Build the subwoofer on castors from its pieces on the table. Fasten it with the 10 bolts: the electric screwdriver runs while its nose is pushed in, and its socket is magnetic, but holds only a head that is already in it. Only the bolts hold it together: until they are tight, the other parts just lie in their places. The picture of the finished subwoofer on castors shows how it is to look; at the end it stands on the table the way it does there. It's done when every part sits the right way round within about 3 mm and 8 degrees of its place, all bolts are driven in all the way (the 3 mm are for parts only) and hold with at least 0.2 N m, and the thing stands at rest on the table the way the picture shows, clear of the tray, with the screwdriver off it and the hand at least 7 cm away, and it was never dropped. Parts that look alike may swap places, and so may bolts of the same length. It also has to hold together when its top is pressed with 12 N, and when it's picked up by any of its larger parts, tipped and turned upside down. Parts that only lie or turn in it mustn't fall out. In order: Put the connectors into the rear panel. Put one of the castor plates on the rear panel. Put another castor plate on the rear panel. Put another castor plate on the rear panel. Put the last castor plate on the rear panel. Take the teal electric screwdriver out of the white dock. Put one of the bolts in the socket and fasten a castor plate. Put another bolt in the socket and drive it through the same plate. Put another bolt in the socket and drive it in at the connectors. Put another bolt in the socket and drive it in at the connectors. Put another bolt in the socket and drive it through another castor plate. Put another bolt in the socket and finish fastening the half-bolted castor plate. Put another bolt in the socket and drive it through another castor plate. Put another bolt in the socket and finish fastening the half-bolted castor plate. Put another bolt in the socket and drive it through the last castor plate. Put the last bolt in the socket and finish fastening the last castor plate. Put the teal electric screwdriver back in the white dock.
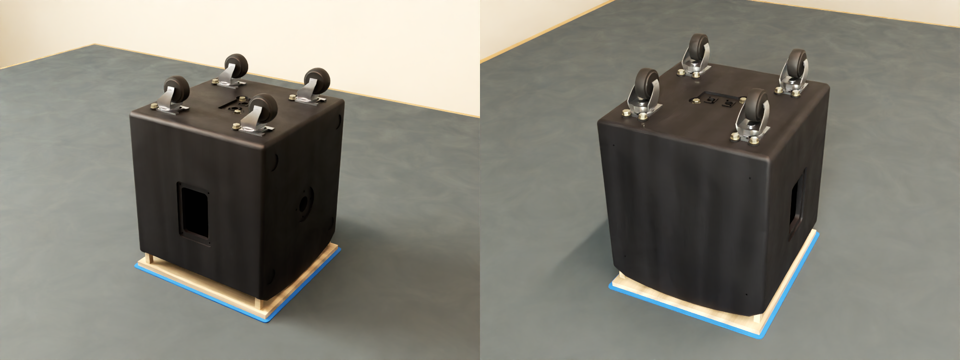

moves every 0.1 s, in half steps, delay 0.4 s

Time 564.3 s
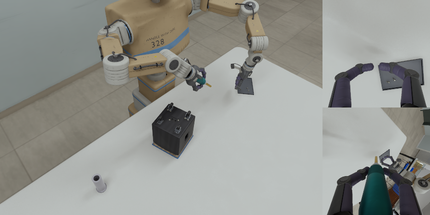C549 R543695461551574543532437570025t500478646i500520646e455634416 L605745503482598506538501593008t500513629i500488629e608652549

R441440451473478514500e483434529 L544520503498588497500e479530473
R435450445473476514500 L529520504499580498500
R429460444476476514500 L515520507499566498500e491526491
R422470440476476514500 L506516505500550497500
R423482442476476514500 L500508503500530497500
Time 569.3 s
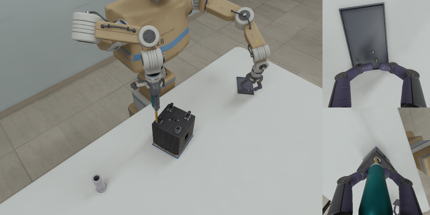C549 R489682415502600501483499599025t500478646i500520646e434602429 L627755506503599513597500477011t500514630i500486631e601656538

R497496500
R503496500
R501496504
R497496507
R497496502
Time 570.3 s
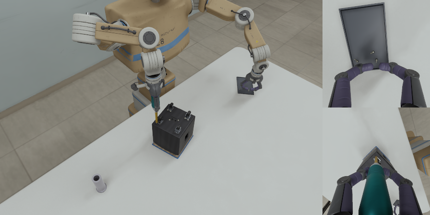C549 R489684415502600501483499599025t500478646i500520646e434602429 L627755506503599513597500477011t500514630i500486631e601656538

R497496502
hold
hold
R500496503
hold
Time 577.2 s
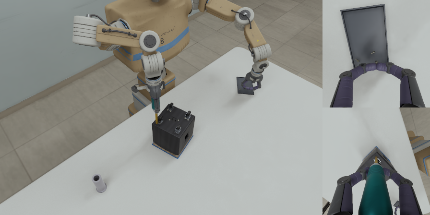C549 R489686415502600501483499599025t500478646i500520646e434604428 L627754506503599513597500477000t500507630i500494631e601657538

hold
hold
hold
hold
hold
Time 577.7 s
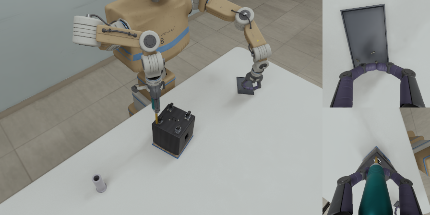C549 R489686415502600501483499599025t500478646i500520646e434604428 L626754506503599513597500477000t500507630i500494631e601657538

hold
hold
hold
hold
hold
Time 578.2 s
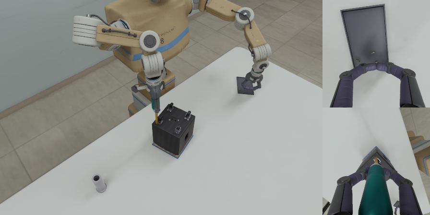C549 R489686415502600501483499599025t500478646i500520646e434604428 L627754506503599513597500477000t500507630i500494631e601657538

hold
hold
hold
hold
hold
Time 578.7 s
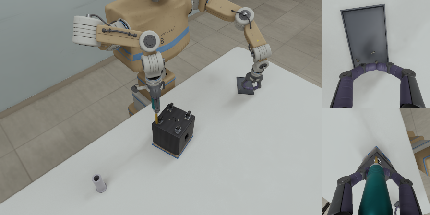C549 R489686415502600501483499599025t500478646i500520646e434604428 L627754506503599513597500477000t500507630i500494631e601657538

hold
hold
hold
hold
hold
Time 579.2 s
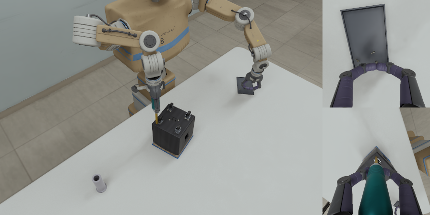C549 R489686415502600501483499599025t500478646i500520646e434604428 L627754506503599513597500477000t500507630i500494631e601657538

hold
hold
hold
hold
hold
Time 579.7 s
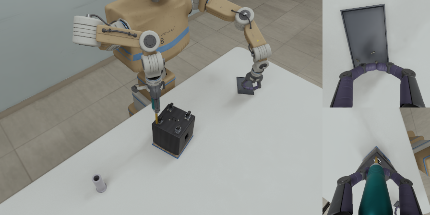C549 R489686415502600501483499599025t500478646i500520646e434604428 L627754506503599513597500477000t500507630i500494631e601657538

hold
hold
L500496503500498500500
R498492501 L500492503500490500500
R498478501 L497488502500478500500
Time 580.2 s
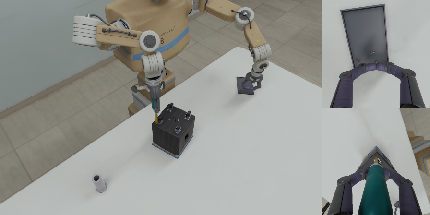C549 R489686415502600501483499599025t500478646i500520646e434604428 L627754506503599513597500477000t500507630i500494631e601657538

R500462503 L491482501500462500500
R503448508502502499500 L487478502500446500500
R517446520504506495500 L475474503500428500500
R533454530509512491500 L462474502500414500500e507490507
R552470547512518486500 L447476501501408502500e514478517
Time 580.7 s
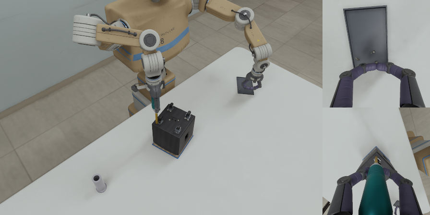C549 R489685414502600501483499599025t500478646i500520646e434603428 L627753506502599513599500485000t500507630i500494631e601657538

R563484556516522484500e519508492 L434476500501404502500e515476521
R566494559519522485500 L427478500503398505500e512482521
R567494561520522483500 L428478499505392511500e511490519
R561500555520522486500 L432490501507392520500
R559498554520522486500 L436492499504390527500
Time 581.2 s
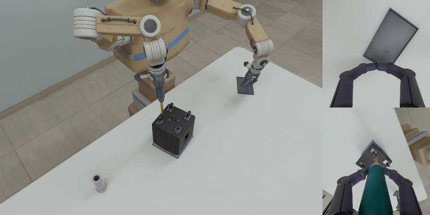C549 R496674420508599506491494599025t500478646i500520646e435600431 L619748504494599511587499549000t500507630i500494631e604654541

R558496552518520487500 L441496502502392530500
R557498553520520486500 L447498505497396531500e525540588
R562500554522520487500 L453498506491406533500
R566502556525522487500e532530483 L456498507487418531500
R569508557527522486500 L469498505489444522500
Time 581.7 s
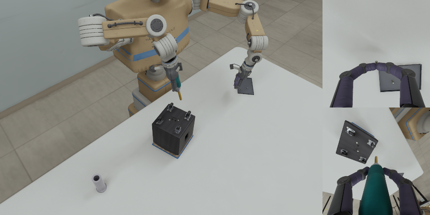C549 R513674435523595519510478597025t500478646i500520646e440605427 L600744503476597501509501600000t500507630i500494631e609654551

R565516555527522486500 L481498501492470513500
R558528552528522488500 L490498500495486506500
R550536548529522489500
R541546542529520489500e520562479
R537554535529520489500
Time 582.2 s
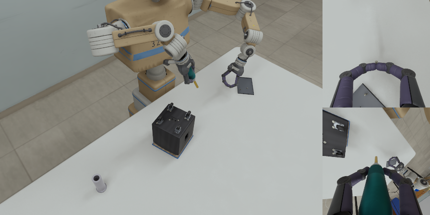C549 R528675448535588531523460589025t500478646i500520646e447612423 L589744502463589473440499580000t500507630i500494631e613664574

R531564530531520488500
R524574524532518490500 L497498500
R521582520530518491500
R520584518529516492500e504594495
R514578517527514493500
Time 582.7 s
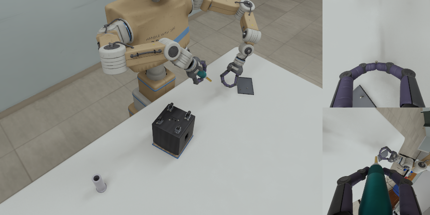C549 R544686462551573545534435568025t500478646i500520646e454627418 L588743502462586467433499574000t500507630i500494631e613665577

R510570515523512494500
R507552510517508496500
R503532508512504496500
R501514504
R498502501502502499500
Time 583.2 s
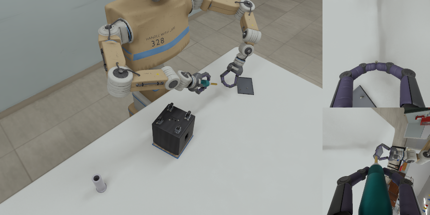C549 R551707468563556554538417542025t500478646i500520646e455651415 L588744502462586467433499574000t500507630i500494631e612664577

hold
hold
hold
hold
hold
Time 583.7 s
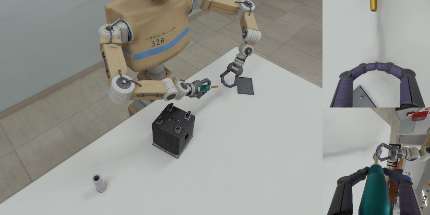C549 R553715470566549556538413532025t500478646i500520646e455660416 L588744502462586467433499574000t500507630i500494631e612665577

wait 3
R497496502
R503500508497498500500
R514508517496498498500
R528520527494496495500
R541528537493494493500e557520522
R539528539491494494500
R534524535491496494500
R524518527495498496500
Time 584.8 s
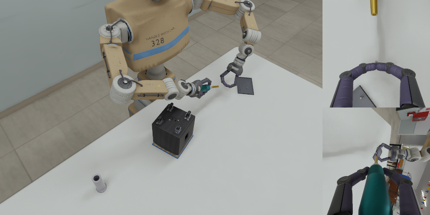C549 R554716471566550556537413533025t500478646i500520646e457661417 L588744502462586467433499574000t500507630i500494631e612665577

R517514520
R513510515499500498500
R514506512
R510504508494496495500
R505500504486490488500
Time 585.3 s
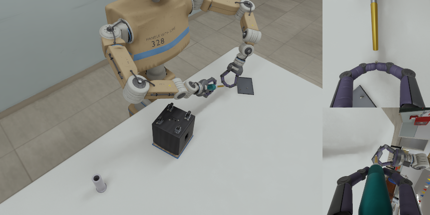C549 R564724480566550556531414540025t500478646i500520646e468667423 L588744502462586467433499574000t500507630i500494631e613665577

R500496503493494493500
R495494506507506507500 L497494502
R493496505519514516500
R496500498520516518500 L497498500
R499500496509508509500
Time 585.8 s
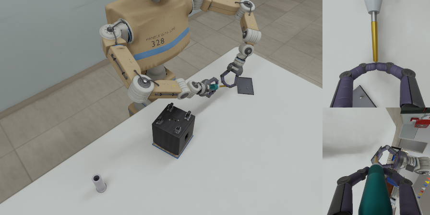C549 R568727483566549556525414545025t500478646i500520646e472669426 L588744502462586467433499574000t500507630i500494631e613665577

R500492500493494493500
R498492504481486484500e508486501
R495498503479484480500
R496500501490492492500
R499498496507506507500 L497494500
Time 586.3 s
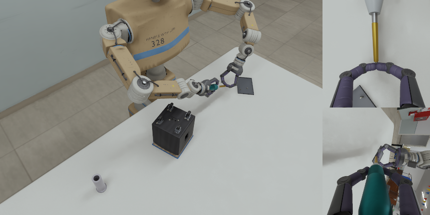C549 R567727483566550556536413534025t500478646i500520646e472670426 L588744502462586467433499574000t500507630i500494631e613665577

R502494499519514516500 L498494501
R496494505520516518500 L497498502
R495496503509508509500
R496500498493494493500
R499498496483486483500
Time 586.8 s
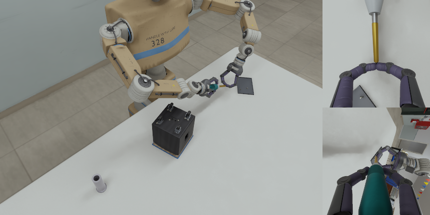C549 R568727483566550556527414544025t500478646i500520646e472669426 L588743502462586467433499574000t500507630i500494631e613665577

R499492498479484480500
R498490501490494492500
R496494501506506505500 L497494500
R496498501518514515500e501504502
R497500502519516516500 L496498501
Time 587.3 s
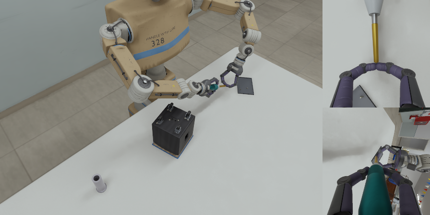C549 R568727483566549557529414541025t500478646i500520646e472669426 L588744502462586467433499574000t500507630i500494631e613665577

R498498501514512512500
hold
R497496500
hold
hold
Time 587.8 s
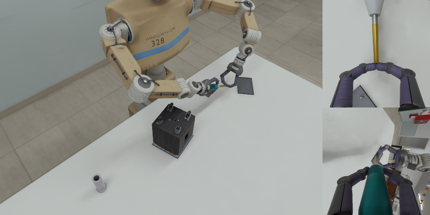C549 R568727484566550556535413536025t500478646i500520646e472669426 L588743502462586467433499574000t500507630i500494631e613665577

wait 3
Lt500497498i500506496
Lt500499500i500501500
Lt500502500i500498500
Lt500504500i500496500
Lt500509500i500491500
Lt500507500
hold
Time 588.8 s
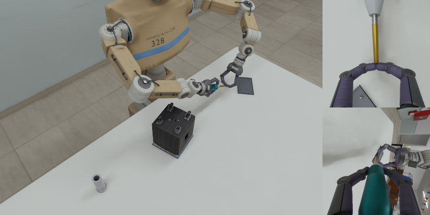C549 R568727484566550556538413533025t500478646i500520646e472670426 L588744502462586467433499574000t500507630i500494631e613665577

Li500498500
hold
hold
hold
hold
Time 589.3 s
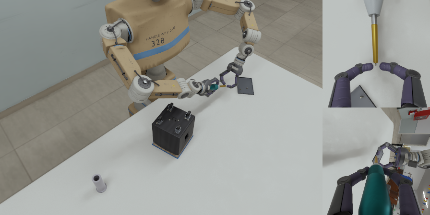C549 R568727484566550556538413533025t500478646i500520646e472670426 L588744502462586467433499574013t500515630i500486631e613665577

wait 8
R488490494
R479480483
R471472476497498500500
R467466474496496501500
R461454469487494502500 L500498500502508496500
R458436461475490503500e479420473 L504496499504520492500
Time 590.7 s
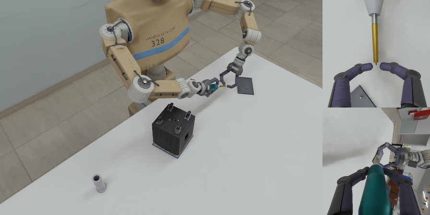C549 R567727483566550556538413533025t500478646i500520646e472670426 L588744502462586467433499574014t500516630i500485631e613665577

R454424454469484505500 L514496500510546483500
R450420452467482506500 L523498501513576474500
R450424457470482506500 L528496502509596467500
R455430463473484507500 L531496505503604466500t500499500e476442400
R458436468473484507500 L535496508501608470500
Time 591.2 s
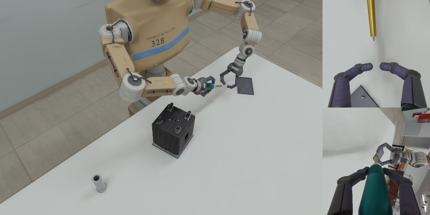C549 R559717475564556553537417543025t500478646i500520646e464659419 L589744502462588470438500579014t500516630i500485631e613664575

R456434465473484507500 L538496510498612472500i500501499
R454436462474482508500 L540502511495612479500t500498499i500504498e483470458
R451430458474480508500e474428518 L544502513494610487500t500496498i500507497
R446428455472478509500 L548506516495606493500
R442424452471476511500 L549510514498604497500t500501501i500498501
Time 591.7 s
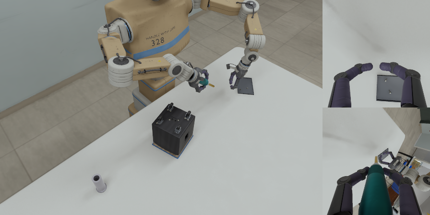C549 R547699464554571545531434568025t500478646i500520646e457635417 L597744504476597502517502598013t500515630i500485631e609652551

R438434450472474512500 L550518516499602498500i500496502e491508484
R438440446473474514500 L548516513499600498500e495518493
R438452443473474514500 L545516512499600498500e500520500
R437466441473474514500 L544516513499600498500
R430476439474474516500 L538514512499600498500e506512508
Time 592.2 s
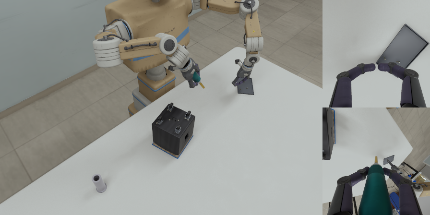C549 R534682452541584535521454587025t500478646i500520646e449617421 L610746508494599512592500540004t500512628i500491628e606646545

R426480437474474516500 L530514511499598498500
R424488436477474516500e491466529 L516516509499584498500e506516513
R421492433478472518500 L506514505499570498500
R425494435478472518500 L501510504500550500500
R429496437478474518500 L500506503500532500500e501514504
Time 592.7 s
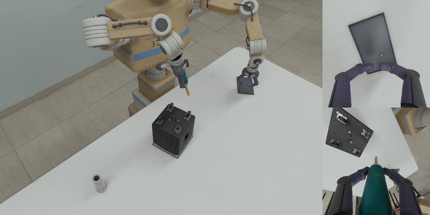C549 R517671436524595521502478597025t500478646i500520646e442603428 L623751511506599511587500451011t500514630i500487630e607649546

R443506450483480514500 L500502503500516500500
R460518464488486511500 L500500503
R476532480493492507500
R488538489496496505500
R496538498 L498496501
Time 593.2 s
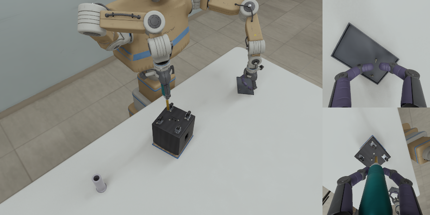C549 R498670418508599506480495598025t500478646i500520646e439596433 L626755511511599506547500412011t500514630i500487630e608651549

R497532502
R498516504
R498504504
hold
hold
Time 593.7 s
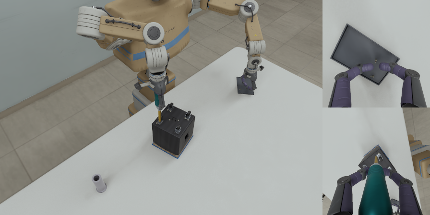C549 R493679412502600501473499596025t500478646i500520646e439599431 L626755512511599506545500411011t500514630i500487630e608652550

hold
hold
hold
hold
hold
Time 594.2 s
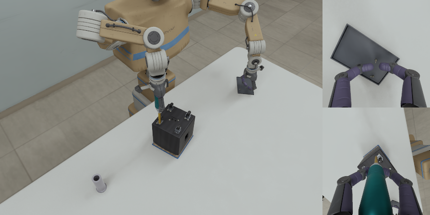C549 R493682412502600501473499596025t500478646i500520646e438600429 L626755512511599506545500411011t500514630i500487630e608652550

hold
hold
hold
hold
hold
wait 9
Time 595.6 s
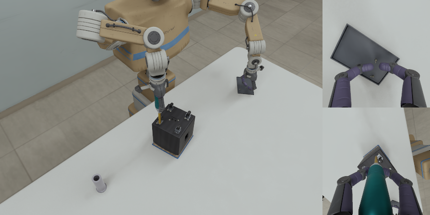C549 R493682412502600501473499596025t500478646i500520646e438600429 L626755512511599506545500411011t500514630i500487630e608652550

hold
hold
hold
hold
hold
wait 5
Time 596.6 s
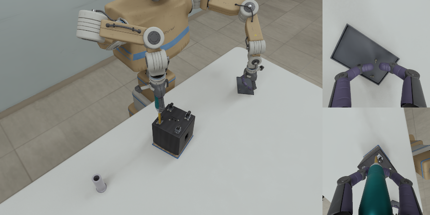C549 R493682412502600501473499596025t500478646i500520646e438600429 L626755512511599506545500411011t500514630i500487630e608652550

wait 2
R498498504
R498502504
R498506504
R498504504
R498500504
R495496503
R496496501
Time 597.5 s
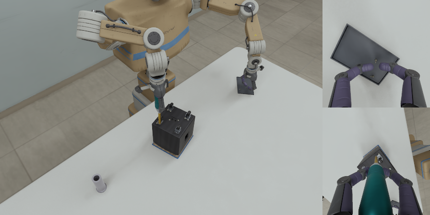C549 R493683413502600501473499596025t500478646i500520646e438601429 L626755512511599506545500411011t500514630i500487630e608652550

R500496500
R502496503
R499494506e506498508
R495494503
R497496500
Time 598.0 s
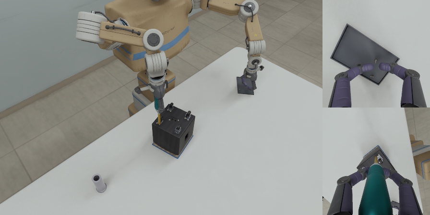C549 R492684413502600501473499596025t500478646i500520646e438601429 L626755512511599506545500411011t500514630i500487630e608652550

R500496500
R501496504
R500496507
R498498504
hold
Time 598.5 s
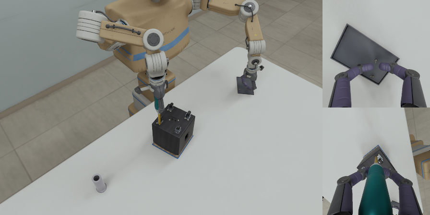C549 R492684412502600501473499596025t500478646i500520646e438601430 L626755512511599506545500411011t500514630i500487630e608652550

hold
R498496501
hold
hold
hold
hold
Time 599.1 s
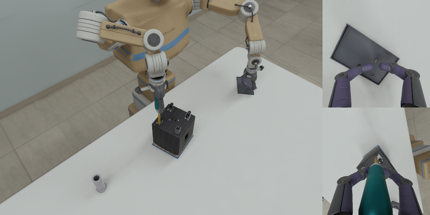C549 R492684413502600501473499596025t500478646i500520646e438601430 L626755511511599506545500411011t500514630i500487630e608652550

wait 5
R498500504
R498502504
R498504501
R498506501
hold
hold
hold
R497504502
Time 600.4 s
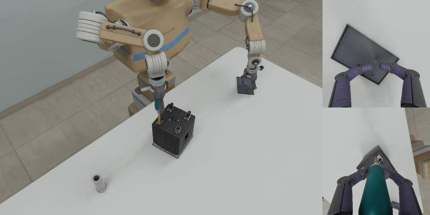C549 R492685413502600501473500596025t500478646i500520646e438602429 L626755512511599506545500411011t500514630i500487630e608652550

hold
hold
hold
hold
hold
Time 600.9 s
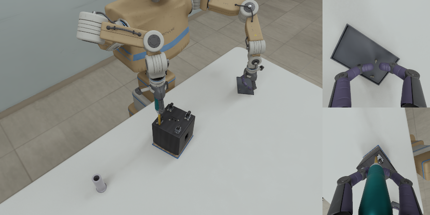C549 R492685413502600501473499596025t500478646i500520646e438602429 L626755512511599506545500411011t500514630i500487630e608652550

L498500501500502500500
R497504502 L500504503499504498500
L498508504499506498500
L498508504500506500500
L497508502500506500500
